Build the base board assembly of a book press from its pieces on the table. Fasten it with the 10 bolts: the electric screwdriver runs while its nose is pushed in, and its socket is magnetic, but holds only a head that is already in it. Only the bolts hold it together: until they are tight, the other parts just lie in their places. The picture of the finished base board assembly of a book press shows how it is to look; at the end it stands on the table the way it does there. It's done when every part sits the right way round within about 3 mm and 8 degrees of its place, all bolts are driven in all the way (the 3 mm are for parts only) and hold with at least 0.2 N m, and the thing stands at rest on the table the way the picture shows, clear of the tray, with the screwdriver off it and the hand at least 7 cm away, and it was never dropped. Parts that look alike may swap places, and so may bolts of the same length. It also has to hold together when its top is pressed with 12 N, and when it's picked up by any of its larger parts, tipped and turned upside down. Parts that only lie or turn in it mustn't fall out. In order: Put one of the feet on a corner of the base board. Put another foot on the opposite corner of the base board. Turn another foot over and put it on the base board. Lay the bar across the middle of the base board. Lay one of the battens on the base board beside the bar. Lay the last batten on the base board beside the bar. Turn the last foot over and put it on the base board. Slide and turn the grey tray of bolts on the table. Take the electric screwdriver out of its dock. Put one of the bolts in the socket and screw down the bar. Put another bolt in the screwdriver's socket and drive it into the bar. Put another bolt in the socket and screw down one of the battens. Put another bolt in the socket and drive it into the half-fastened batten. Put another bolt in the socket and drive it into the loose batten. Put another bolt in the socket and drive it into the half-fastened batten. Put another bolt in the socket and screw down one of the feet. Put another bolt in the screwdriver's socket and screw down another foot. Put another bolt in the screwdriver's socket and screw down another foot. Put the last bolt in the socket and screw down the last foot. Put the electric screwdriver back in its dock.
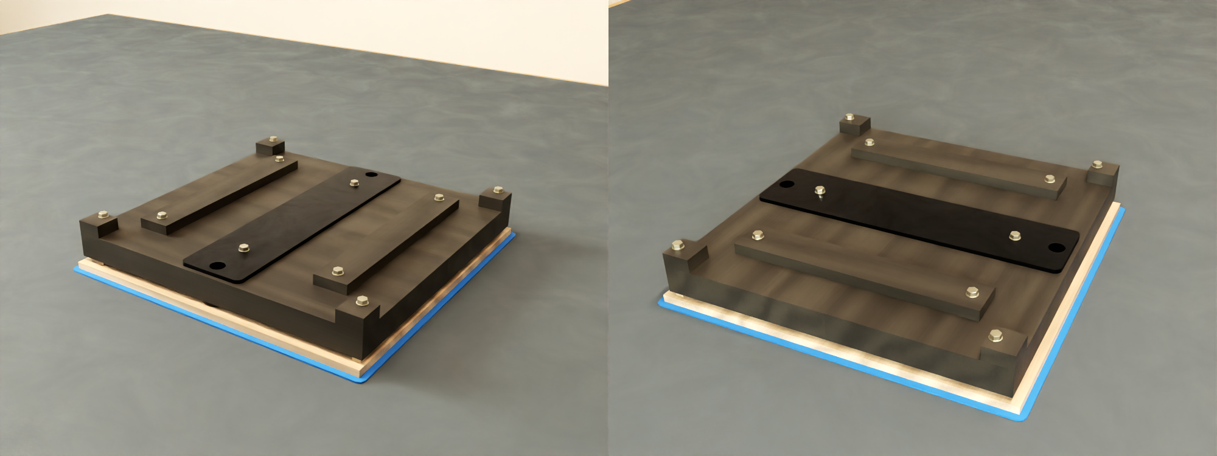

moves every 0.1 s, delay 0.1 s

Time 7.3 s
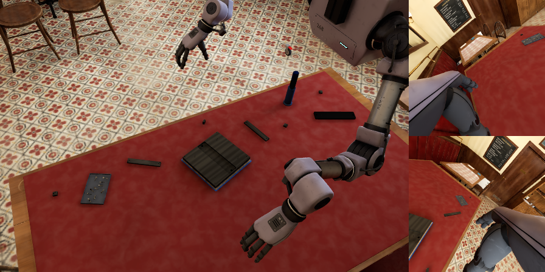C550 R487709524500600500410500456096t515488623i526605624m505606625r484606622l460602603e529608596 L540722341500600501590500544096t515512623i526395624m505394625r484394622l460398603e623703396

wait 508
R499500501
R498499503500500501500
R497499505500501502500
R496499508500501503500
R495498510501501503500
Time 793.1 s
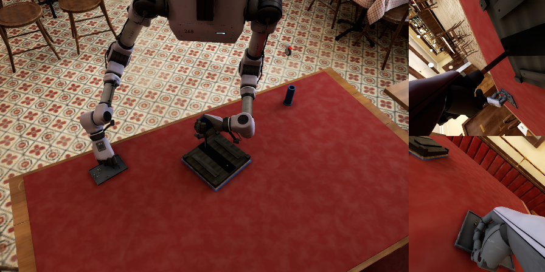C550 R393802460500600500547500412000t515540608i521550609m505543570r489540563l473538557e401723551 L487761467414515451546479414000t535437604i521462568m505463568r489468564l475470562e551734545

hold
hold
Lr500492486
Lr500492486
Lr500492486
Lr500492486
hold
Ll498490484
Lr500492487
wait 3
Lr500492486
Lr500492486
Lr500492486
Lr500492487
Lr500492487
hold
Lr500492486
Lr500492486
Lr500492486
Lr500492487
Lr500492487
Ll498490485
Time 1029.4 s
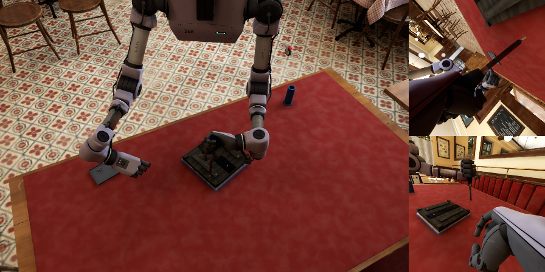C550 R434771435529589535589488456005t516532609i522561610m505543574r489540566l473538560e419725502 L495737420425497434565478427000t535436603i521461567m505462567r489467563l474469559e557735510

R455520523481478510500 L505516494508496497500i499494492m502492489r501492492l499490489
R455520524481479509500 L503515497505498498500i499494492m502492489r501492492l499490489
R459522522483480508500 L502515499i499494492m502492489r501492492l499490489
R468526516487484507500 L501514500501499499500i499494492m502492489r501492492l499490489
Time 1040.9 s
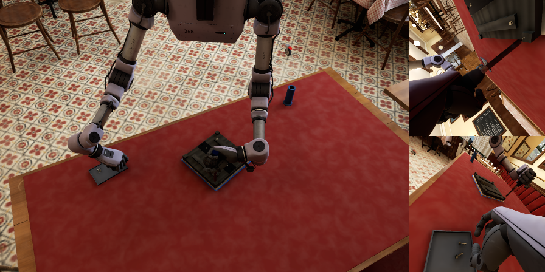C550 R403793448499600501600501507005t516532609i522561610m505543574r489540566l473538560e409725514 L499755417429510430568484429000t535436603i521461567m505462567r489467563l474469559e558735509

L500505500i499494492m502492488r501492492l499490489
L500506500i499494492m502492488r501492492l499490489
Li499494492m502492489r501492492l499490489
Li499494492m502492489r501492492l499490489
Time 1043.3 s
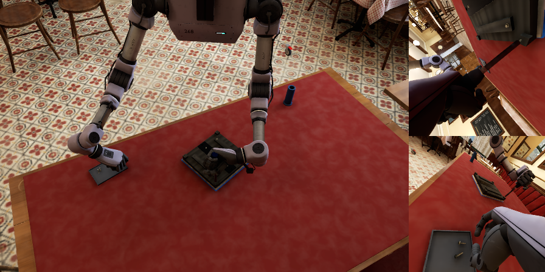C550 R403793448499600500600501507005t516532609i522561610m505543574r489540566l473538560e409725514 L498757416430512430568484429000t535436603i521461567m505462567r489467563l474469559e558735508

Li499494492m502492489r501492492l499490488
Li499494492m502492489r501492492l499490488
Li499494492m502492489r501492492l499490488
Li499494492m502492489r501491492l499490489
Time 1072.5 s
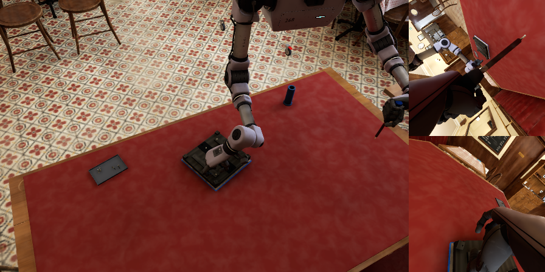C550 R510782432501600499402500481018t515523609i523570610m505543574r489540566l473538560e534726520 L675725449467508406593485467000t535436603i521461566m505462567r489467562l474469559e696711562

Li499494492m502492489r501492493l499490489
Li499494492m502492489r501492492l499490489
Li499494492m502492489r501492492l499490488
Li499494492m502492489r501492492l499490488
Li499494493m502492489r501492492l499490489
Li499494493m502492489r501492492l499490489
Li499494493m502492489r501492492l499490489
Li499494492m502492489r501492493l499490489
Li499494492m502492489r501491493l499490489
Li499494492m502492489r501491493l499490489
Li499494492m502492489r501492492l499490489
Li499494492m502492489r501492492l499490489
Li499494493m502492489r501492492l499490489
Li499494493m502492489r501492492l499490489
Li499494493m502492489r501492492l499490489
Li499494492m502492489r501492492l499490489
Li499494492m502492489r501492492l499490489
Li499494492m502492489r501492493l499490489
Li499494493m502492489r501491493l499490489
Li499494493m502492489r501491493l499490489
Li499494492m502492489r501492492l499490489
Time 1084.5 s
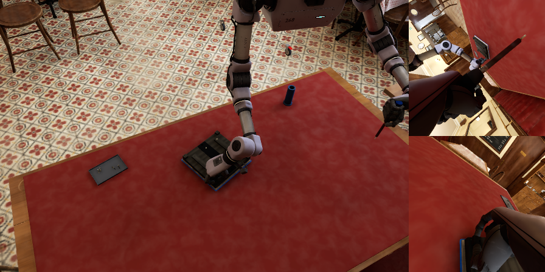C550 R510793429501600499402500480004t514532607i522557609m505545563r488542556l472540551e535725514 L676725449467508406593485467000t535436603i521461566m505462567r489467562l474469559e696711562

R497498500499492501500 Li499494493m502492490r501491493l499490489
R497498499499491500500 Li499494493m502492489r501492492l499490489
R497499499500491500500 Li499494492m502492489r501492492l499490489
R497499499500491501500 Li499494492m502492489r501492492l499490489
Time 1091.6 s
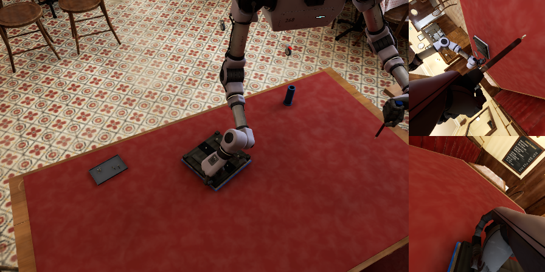C550 R507792429499600497415497448004t514532607i522557609m505545563r488543555l472540551e529726523 L676725449467508406593485467000t535436603i521461566m505462567r489467562l474469559e696711562

Li499494493m502492489r501492492l499490489
Li499494493m502492489r501492493l499490489
Li499494493m502492489r501491493l499490489
Li499494492m502492489r501491493l499490489
Li499494492m502492489r501492492l499490489
Li499494492m502492489r501492492l499490489
Li499494493m502492489r501492492l499490489
Li499494493m502492489r501492492l499490489
Li499494493m502492489r501492492l499490489
Li499494493m502492489r501492492l499490489
Li499494492m502492489r501492493l499490489
R500500500501500500500 Li499494492m502492489r501491493l499490489
R501501499501501499500 Li499494493m502492489r501491493l499490489
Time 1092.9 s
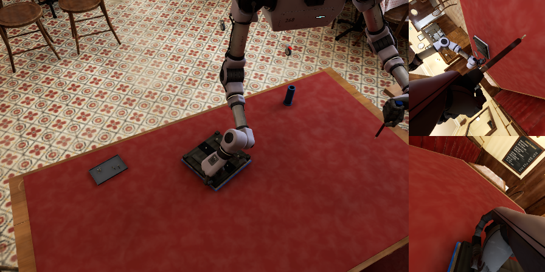C550 R507792429499600497415497448004t514532607i522557609m505545563r488543555l472540551e529726523 L676725449467508406593485467000t535436603i521461566m505462567r489467562l474469559e696711562

R502503498501503499500 Li499494493m502492489r501492492l500490489
R504504499501503499500 Li499494493m502492489r501492492l500490489
R504504499501503498500 Li499494492m502492489r501492492l500490489
R504503499501504498500 Li499494492m502492489r501492492l500490489
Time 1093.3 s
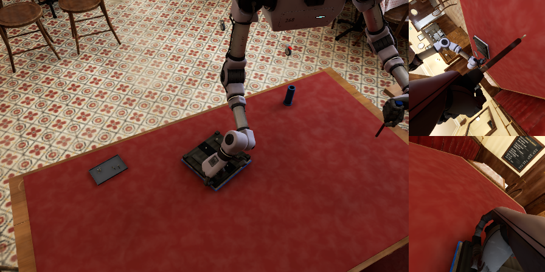C550 R508793428500600499413499451004t514532607i522557609m505545563r488543555l472540551e530726521 L676725449467508406593485467000t535436603i521461566m505462567r489467562l474469559e696711562

R503503498501504498500 Li499494493m502492489r501492492l500490489
R504504499501504498500 Li499494493m502492489r501492492l500490489
R503504499501503498500 Li499494493m502492489r501492493l500490489
R501503500501502499500 Li499494493m502492489r501491493l500490489
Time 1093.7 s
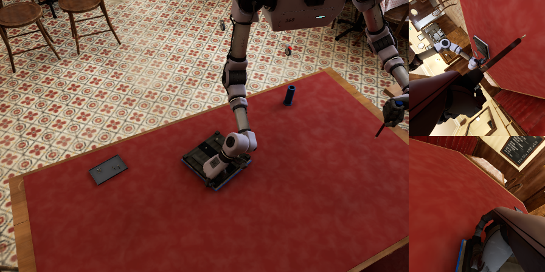C550 R510794428503600500410503456004t514532607i522557609m505545563r488543555l472540551e531726519 L676725449467508406593485467000t535436603i521461566m505462567r489467562l474469559e696711562

R499502500 Li499494492m502492489r501491493l500490489
R499503500 Li499494492m502492489r501492492l500490489
R499503500 Li499494492m502492489r501492492l500490489
R499502500t504512495 Li499494493m502492489r501492492l500490489
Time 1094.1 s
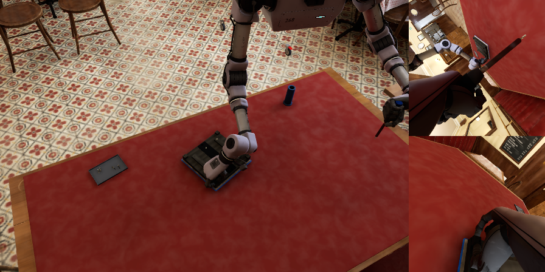C550 R510796428504600501410504458004t514532607i522557609m505545563r488543555l472540551e531726518 L676725449467508406593485467000t535436603i521461566m505462567r489467563l474469559e696711562

R499502500 Li499494493m502492489r501492492l500490489
R500502500 Li499494493m502492489r501492492l500490489
Ri499488494 Li499494493m502492489r501492492l500490489
Li499494493m502492489r501492493l500490489
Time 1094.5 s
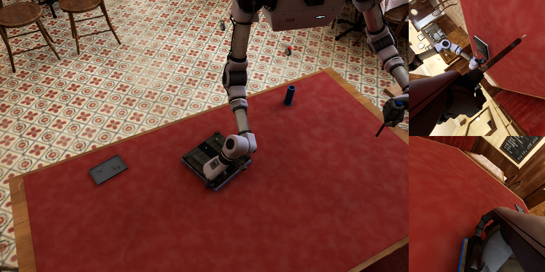C550 R510796428504600501410504457004t514531607i522557608m505545563r488543555l472540551e531726518 L676725449467508406593485467000t535436603i521461566m505462567r489467562l474469559e696711562

Li499494492m502492489r501491493l500490489
Li499494492m502492489r501491493l500490489
Li499494493m502492489r501492492l500490489
Li499494493m502492489r501492492l500490489
Li499494493m502492489r501492492l500490489
Li499494492m502492489r501492492l500490489
Li499494492m502492489r501492492l500490489
Li499494493m502492489r501492492l500490489
Li499494493m502492489r501492493l500490489
Li499494493m502492490r501491493l500490489
Li499494493m502492490r501491493l500490489
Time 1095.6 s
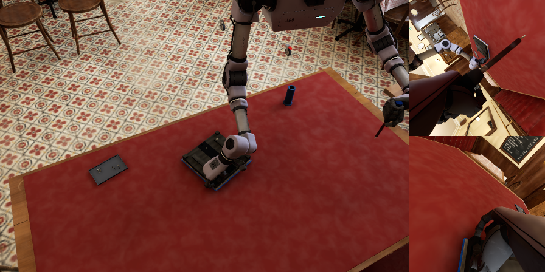C550 R510796428504600501410504457004t514531608i522556609m505545563r488543555l472540551e531726518 L676725449467508406593485467000t535436603i521461566m505462567r489467562l474469559e696711562

Li499494492m502492489r501492492l500490488
Li499494492m502492489r501492492l500490488
Li499494492m502492489r501492492l500490489
Li499494493m502492489r501492492l500490489
Li499494493m502492489r501492492l500490489
Li499494493m502492489r501492492l500490489
Li499494492m502492489r501492492l500490489
Li499494492m502492489r501492493l500490489
Li499494492m502492489r501491493l500490489
Li499494493m502492489r501491493l500490489
Li499494493m502492489r501492492l500490489
Li499494492m502492489r501492492l500490489
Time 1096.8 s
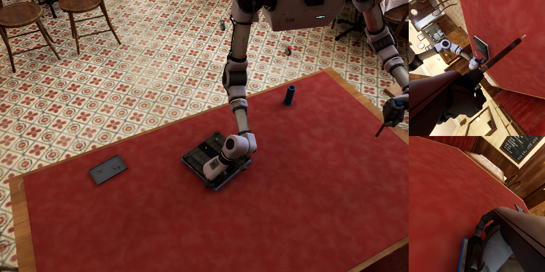C550 R510796428504600501410504457004t514531608i522556609m505545563r488543555l472540551e531726518 L676725449467508406593485467000t535436603i521461566m505462567r489467563l474469559e696711562

Li499494492m502492489r501492492l500490489
Li499494492m502492489r501492492l500490489
Li499494493m502492489r501492492l500490489
Li499494493m502492489r501492492l500490489
Li499494493m502492489r501492492l500490489
Li499494492m502492489r501492492l500490489
Rt502511496i499490495 Li499494492m502492489r501492493l500490489
Rt501505498i500496498 Li499494492m502492489r501491493l500490489
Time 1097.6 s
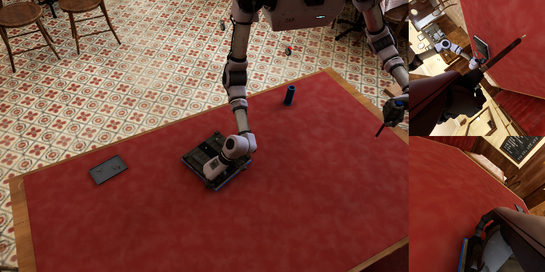C550 R510796428504600501410504457004t514531608i522556609m505545563r488543555l472540551e531726518 L676725449467508406593485467000t535436603i521461566m505462567r489467562l474469559e696711562

Rt500499500i500499500 Li499494493m502492489r501491493l500490489
Ri500501500 Li499494493m502492489r501492492l500490489
Rt501499500 Li499494492m502492489r501492492l500490489
Ri500501500 Li499494492m502492489r501492492l500490489
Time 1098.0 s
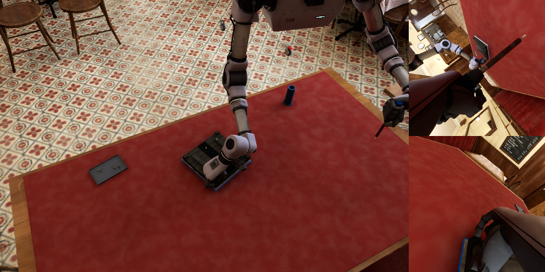C550 R510796428504600501410504457006t513530608i522558609m505545563r488543555l472540551e531726518 L676725449467508406593485467000t535436603i521461566m505462567r489467563l474469559e696711562

Rt500498500i500502500 Li499494492m502492489r501492492l500490489
Rt501494500i501508500m500499502r500499502l500499502 Li499494493m502492489r501492492l500490489
Rt501491502i501512500m500499506r500499505l500499504 Li499494493m502492489r501492492l500490489
Rt502492501i501508500m500498507r500499505l501498505 Li499494493m502492489r501492492l500490489
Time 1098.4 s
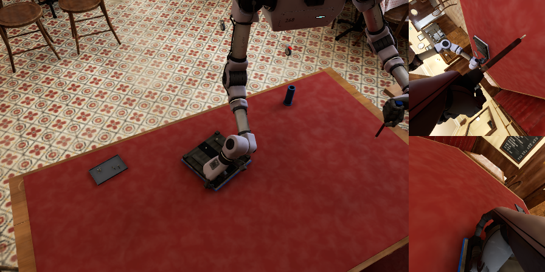C550 R510797428504600501410504457013t514526607i522563609m505544564r488542557l472539552e531726518 L676725449467508406593485467000t535436603i521461566m505462567r489467562l474469559e696711562

Ri500502501m500499507r500499505l500498505 Li499494492m502492489r501492492l500490489
Rm500500505r500499505l500499504 Li499494492m502492489r501492493l500490489
Rr500499505l500500503 Li499494492m502492489r501491493l500490489
Rt501500500m500501502 Li499494493m502492489r501491493l500490489
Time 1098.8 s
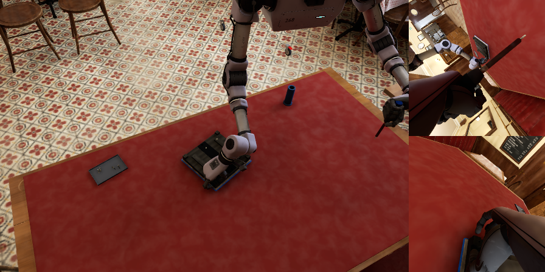C550 R510797428504600501410504457020t516520608i523568610m505543573r489541564l473537558e531726518 L676725449467508406593485467000t535436603i521461566m505462567r489467563l474469559e696711562

Rt501501500 Li499494493m502492489r501492492l500490489
Li499494492m502492489r501492492l500490489
Rt500501501 Li499494492m502492488r501492492l500490488
Rt499501501 Li499494492m502492488r501492492l500490488
Rt499501501 Li499494493m502492489r501492492l500490489
Rt499501501 Li499494493m502492489r501492493l500490489
Li499494493m502492489r501491493l500490489
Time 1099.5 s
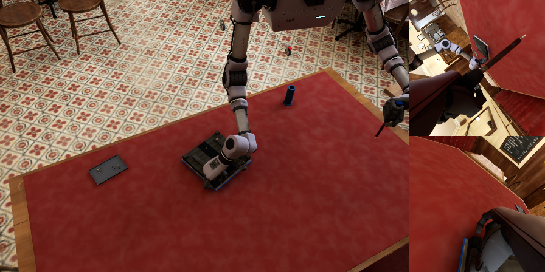C550 R510796428504600501410504457019t516522608i523568610m505544574r489540566l473538559e531726518 L676725449467508406593485467000t535436603i521461566m505462567r489467562l474469559e696711562

Rt500501501 Li499494493m502492489r501491493l500490489
Li499494493m502492489r501492492l500490489
Rt500502500 Li499494492m502492489r501492492l500490489
Li499494492m502492489r501492492l500490489
Rt499502500 Li499494493m502492489r501492492l500490489
Li499494493m502492489r501492492l500490489
Li499494493m502492489r501491493l500490489
Li499494493m502492489r501491493l500490489
Li499494493m502492489r501492493l500490489
Li499494493m502492489r501492492l500490489
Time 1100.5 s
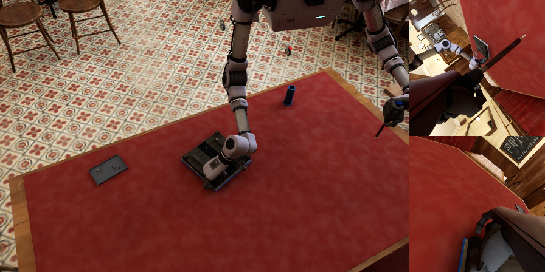C550 R510796428504600501410504457017t515524608i523568610m505544574r489540566l473538559e531726517 L676725449467508406593485467000t535436603i521461566m505462567r489467563l474469559e696711562

Rt500499500 Li499494492m502492489r501492492l500490489
Li499494492m502492489r501492492l500490489
Li499494493m502492489r501492492l500490489
Li499494493m502492489r501492492l500490489
Li499494493m502492489r501491493l500490489
Li499494493m502492489r501491493l500490489
Li499494493m502492489r501492493l500490489
Rt500499501 Li499494493m502492489r501492492l500490489
Li499494492m502492489r501492492l500490489
Li499494492m502492489r501492492l500490489
Li499494493m502492489r501492492l500490489
Li499494493m502492489r501492492l500490489
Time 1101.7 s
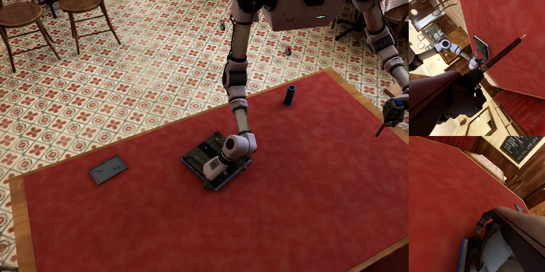C550 R510796428504600501410504457017t516523608i523568610m505544574r489540566l473538559e531726517 L676725449467508406593485467000t535436603i521461566m505462567r489467563l474469559e696711562

Li499494493m502492489r501491493l500490489
Li499494493m502492489r501491493l500490489
Li499494493m502492489r501492493l500490489
Rt499499501 Li499494493m502492489r501492492l500490489
Li499494492m502492489r501492492l500490489
Li499494492m502492489r501492492l500490489
Li499494493m502492489r501492492l500490489
Li499494493m502492489r501492493l500490489
Li499494493m502492489r501491493l500490489
Li499494493m502492489r501491493l500490489
Li499494493m502492489r501492492l500490489
Li499494493m502492489r501492492l500490489
Li499494492m502492489r501492492l500490489
Rt500498501 Li499494492m502492489r501492492l500490489
Li499494493m502492489r501492492l500490489
Li499494493m502492489r501492493l500490489
Li499494493m502492489r501491493l500490489
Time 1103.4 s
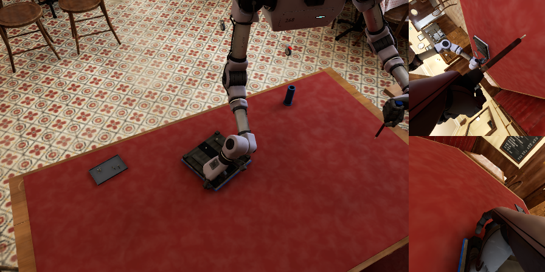C550 R509796428504600501410504457018t516523608i523568610m505544574r489540566l473538559e531726517 L676725449467508406593485467000t535436603i521461566m505462567r489467562l474469559e696711562

Li499494493m502492489r501491493l500490489
Li499494493m502492489r501492492l500490489
Li499494493m502492489r501492492l500490489
Li499494492m502492490r501492492l500490489
Li499494492m502492490r501492492l500490489
Li499494493m502492489r501492492l500490489
Li499494493m502492489r501492493l500490489
Li499494493m502492489r501491493l500490489
Li499494493m502492489r501491493l500490489
Li499494492m502492489r501492492l500490489
Li499494492m502492489r501492492l500490489
Li499494492m502492489r501492492l500490489
Li499494493m502492489r501492492l500490489
Li499494493m502492489r501492492l500490489
Rt499499500 Li499494493m502492489r501492492l500490489
Li499494493m502492489r501492493l500490489
Li499494492m502492489r501491493l500490489
Li499494492m502492489r501491493l500490489
Li499494492m502492489r501492492l500490489
Li499494493m502492489r501492492l500490489
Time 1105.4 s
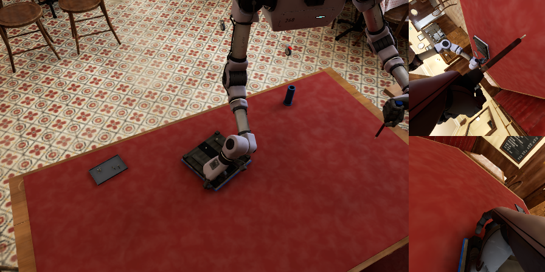C550 R510796428504600501410504457018t515523608i523568610m505544574r489540566l473538559e531726517 L676725449467508406593485467000t535436603i521461566m505462567r489467563l474469559e696711562

Li499494493m502492489r501492492l500490489
Rt500499501 Li499494493m502492489r501492492l500490489
Li499494492m502492489r501492492l500490489
Li499494492m502492489r501492492l500490489
Li499494493m502492489r501492492l500490489
Li499494493m502492489r501492493l500490489
Li499494493m502492489r501491493l500490489
Li499494492m502492489r501491493l500490489
Li499494492m502492489r501492492l500490489
Li499494492m502492489r501492492l500490489
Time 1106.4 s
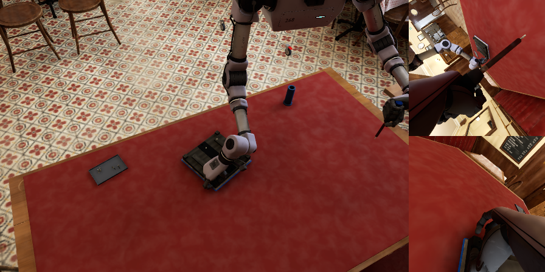C550 R510796428504600501410504457018t515523608i523568610m505544574r489540566l473538559e531726517 L676725449467508406593485467000t535436603i521461566m505462567r489467563l474469559e696711562

Li499494493m502492489r501492492l500490489
Li499494493m502492489r501492492l500490489
R500497500 L500499500i499494493m502492489r501492492l500490489
R500492501 L500498500i499494493m502492489r501492492l500490489
R500484500t500501500 L500497500i499494492m502492489r501492492l500490489
R501478499t500502500 L501496500i499494492m502492489r501492493l500490489
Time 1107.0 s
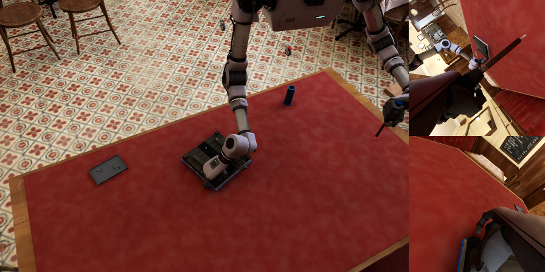C550 R510795428504600501410504457018t515522609i523568610m505544574r489540566l473538559e531726518 L676724449467508406593485467000t535436603i521461566m505462567r489467562l474469559e697711562

R505471499500495500500t500503500 L501495500i499494493m502492489r501491493l500490489
R510464499500488500500 L500495500i499494493m502492489r501491493l500490489
R515463500500482500500 L500495500i499494493m502492489r501492492l500490489
R518463500499477501500 L500494500i499494492m502492489r501492492l500490489
